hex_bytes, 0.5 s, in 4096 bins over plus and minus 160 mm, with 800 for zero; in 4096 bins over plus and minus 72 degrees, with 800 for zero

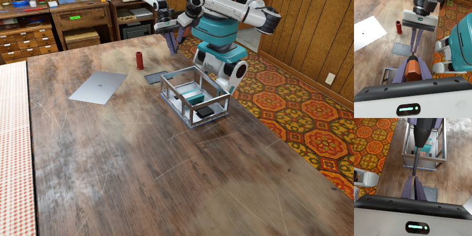R -16 600 1268, 28 83 -48, -88 2 -48, 10. L 26 481 1187, -24 85 48, 69 -20 69, 34. Base. Camera 1522, 0 65 76, 100 0 0

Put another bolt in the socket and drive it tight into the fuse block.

7FB8107837F97FA82FEC57D87F27628087F17FFD05800800800
